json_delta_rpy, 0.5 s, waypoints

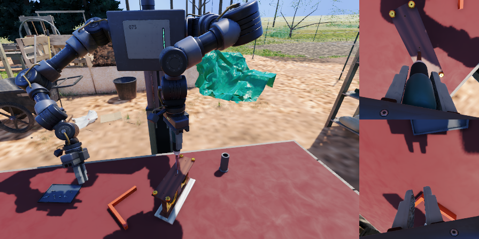R 539 -237 107, 40 27 -87, -91 -2 -42, 16. L 520 153 284, 0 1 -100, -87 -49 -1, 35. Base. Camera 1036 199 665, -88 -5 -48, -5 100 -2

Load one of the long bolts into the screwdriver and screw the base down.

{"right": {"position": {"x": 13.5, "y": -109.9, "z": -21.7}, "rotation": {"roll": -10.3, "pitch": 23.0, "yaw": -49.5}}, "left": {"position": {"x": 0.2, "y": -0.7, "z": 1.0}, "grip": 0.22}}
